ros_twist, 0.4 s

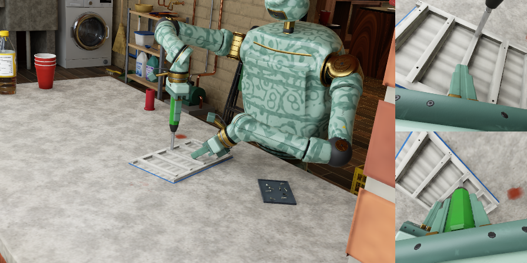R 553 -111 901, 0 0 -100, -43 -90 0, 31. L 542 -11 792, 26 -72 -64, -94 -34 -1, 0. Base. Camera 1642 1023 1415, -69 -64 -34, -70 70 9

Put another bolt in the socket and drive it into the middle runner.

right_twist: {linear: {x: 0.000, y: 0.000, z: 0.000}, angular: {x: 0.00, y: 0.00, z: 0.00}}
right_gripper: {position: 0.021}
left_twist: {linear: {x: 0.000, y: 0.000, z: 0.000}, angular: {x: 0.00, y: 0.00, z: 0.00}}
left_gripper: {position: 0.000}
cmd_vel: {linear: {x: 0.000, y: 0.000}, angular: {z: 0.000}}
